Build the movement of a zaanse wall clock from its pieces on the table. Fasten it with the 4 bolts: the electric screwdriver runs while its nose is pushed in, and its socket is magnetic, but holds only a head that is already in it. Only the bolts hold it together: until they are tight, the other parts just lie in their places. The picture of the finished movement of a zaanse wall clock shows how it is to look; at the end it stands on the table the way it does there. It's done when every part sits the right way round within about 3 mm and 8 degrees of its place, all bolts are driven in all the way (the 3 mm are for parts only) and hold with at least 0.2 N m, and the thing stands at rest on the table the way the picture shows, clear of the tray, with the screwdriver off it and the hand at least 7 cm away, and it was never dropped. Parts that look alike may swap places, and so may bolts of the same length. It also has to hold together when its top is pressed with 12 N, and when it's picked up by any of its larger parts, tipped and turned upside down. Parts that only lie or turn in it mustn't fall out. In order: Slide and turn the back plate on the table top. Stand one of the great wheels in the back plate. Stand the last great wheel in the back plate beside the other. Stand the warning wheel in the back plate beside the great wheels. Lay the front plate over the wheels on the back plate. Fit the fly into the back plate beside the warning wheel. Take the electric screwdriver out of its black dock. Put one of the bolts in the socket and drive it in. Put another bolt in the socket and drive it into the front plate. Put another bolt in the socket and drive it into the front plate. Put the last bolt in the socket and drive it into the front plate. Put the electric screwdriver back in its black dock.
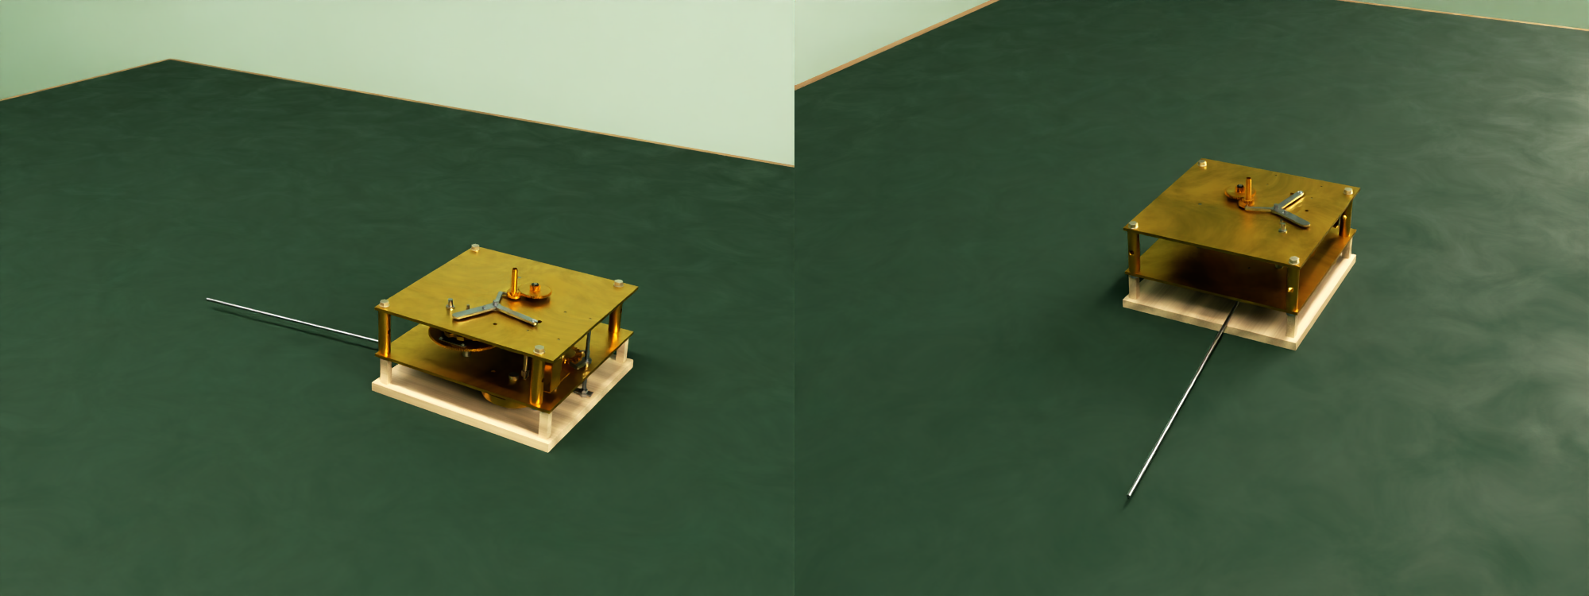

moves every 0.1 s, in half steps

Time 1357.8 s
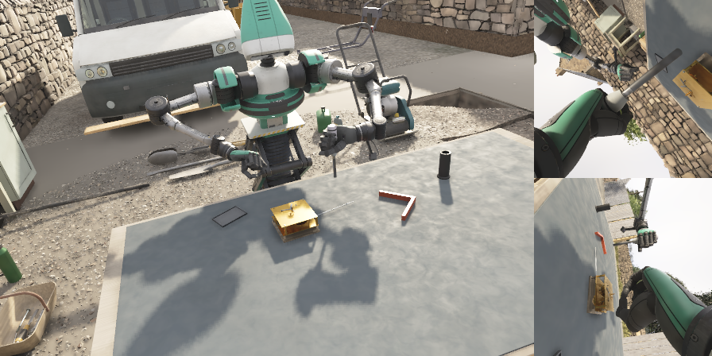C528 R468666562526564428593463501000t518541605i519554607m506545563r490543556l478542551e367613639 L527639544430503429571493430000t535435602i520462568m505463568r491468564l478469561e585609640

R530500514471476509500 L495496503500498498500i501494488
R530500514471474509500 L489494503500494498500
R529502516471474509500 L480490505500486500500
R530502514471474509500 L471486507500480500500
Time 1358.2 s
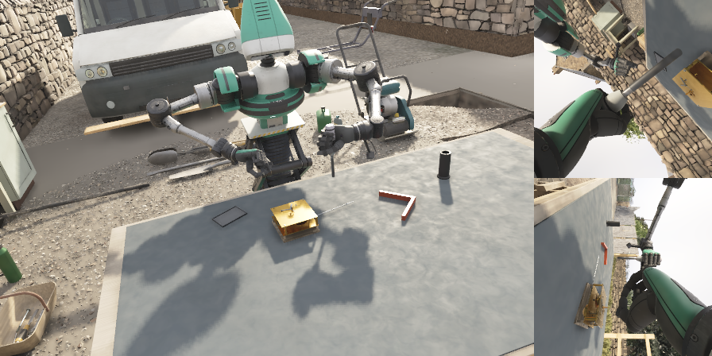C528 R474666565535551421593473524000t518541605i519554607m506545563r490543556l478542551e368615637 L525638544433503426574493433000t535435602i520462568m505463568r491468564l478469561e588608642

R531502514471474509500 L458484510502474499500
R530500514471476509500 L447480513502470499500
R530502514471476509500 L441478514500466498500
R529504509473476510500 L438478515500464498500
